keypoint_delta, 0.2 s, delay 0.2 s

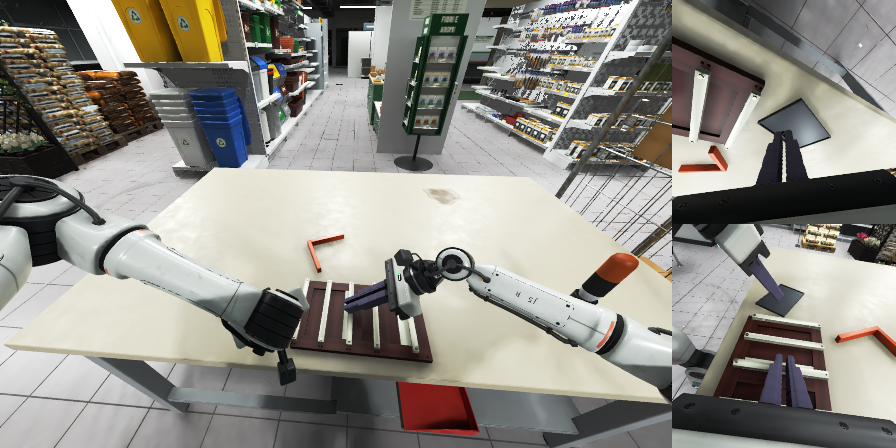R 36 496 314, -75 66 8, 10 -1 100, 7. L -161 488 293, -31 80 52, -84 3 -54, 6. Base. Head 4 38. Camera 534, 0 61 79, 100 0 0

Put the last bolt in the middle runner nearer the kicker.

R500506499502503494503504503 L523483533541526479527521477 B500500500 E499500
